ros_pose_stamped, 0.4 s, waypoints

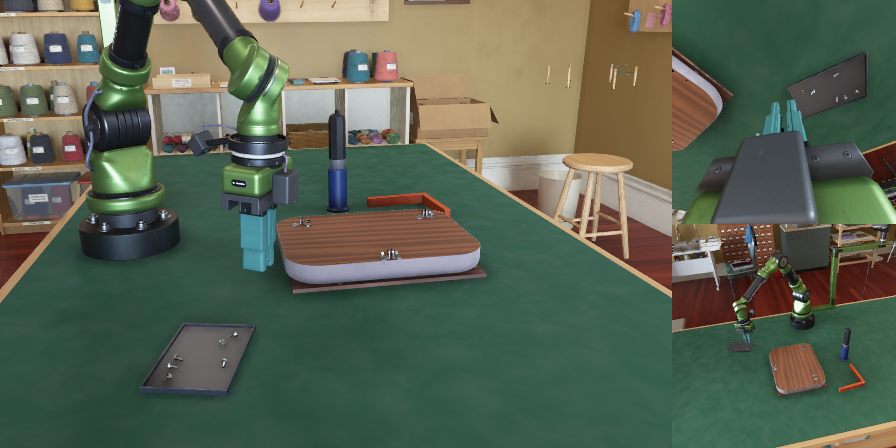R 216 -365 98, -5 3 -100, -48 -88 0, 10. Camera 200 -1078 375, 15 94 -32, 99 -16 -1
pose: {position: {x: 0.2158, y: -0.3652, z: 0.0981}, orientation: {x: -0.968, y: 0.248, z: 0.028, w: 0.008}}
gripper: {position: 0.0101}

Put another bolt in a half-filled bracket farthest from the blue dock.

pose: {position: {x: 0.1519, y: -0.4252, z: 0.0740}, orientation: {x: -0.983, y: 0.185, z: 0.013, w: 0.000}}
gripper: {position: 0.0201}
